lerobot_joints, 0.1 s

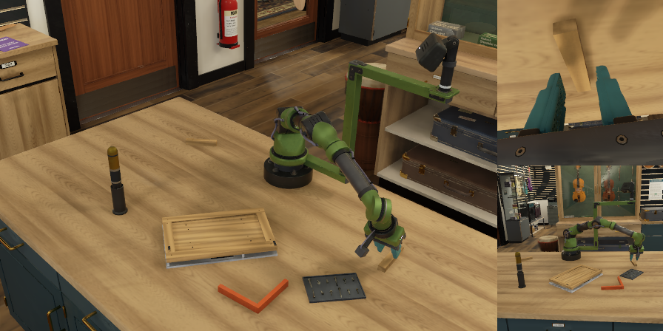R joints -53 64 24 51 -26 99 -151, 154 507 48, -49 -6 -87, 12 -99 0, 36. Camera 1329 1145 1051, -61 -61 -50, -71 70 0
{"j1.pos": -53.4, "j2.pos": 64.1, "j3.pos": 23.8, "j4.pos": 51.3, "j5.pos": -26.2, "j6.pos": 99.0, "j7.pos": -151.3, "grip.pos": 38}

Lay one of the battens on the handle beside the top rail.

{"j1.pos": -53.6, "j2.pos": 65.4, "j3.pos": 23.8, "j4.pos": 50.4, "j5.pos": -26.3, "j6.pos": 98.4, "j7.pos": -151.9, "grip.pos": 38}
